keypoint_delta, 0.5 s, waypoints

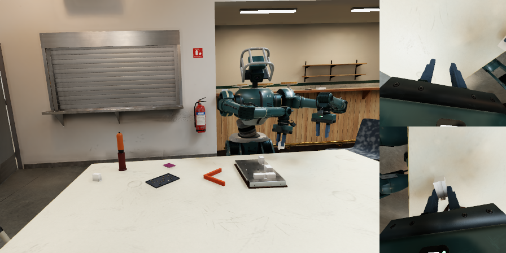R 556 376 1343, -16 98 -13, 57 -2 -82, 22. L 746 297 1227, 0 100 0, -56 0 83, 37. Base. Camera 467, -1 18 98, 100 4 0

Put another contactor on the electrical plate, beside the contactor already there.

R446451424635495516610484523 L484479490476495507468500489
